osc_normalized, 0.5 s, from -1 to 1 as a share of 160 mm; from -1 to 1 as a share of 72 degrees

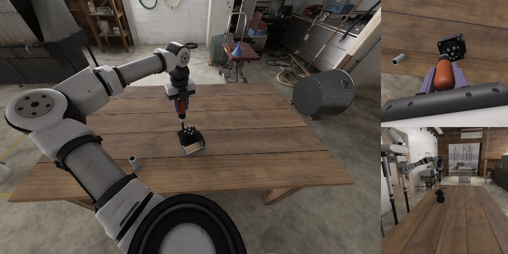R 720 13 1075, 0 0 -100, 34 -94 1, 34. Base. Camera 248 -4 1472, 67 -3 -75, -5 -100 0

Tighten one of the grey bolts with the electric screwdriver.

[0.000, 0.001, -0.025, 0.000, 0.000, 0.000, 1.00, 0.000, 0.000, 0.000]
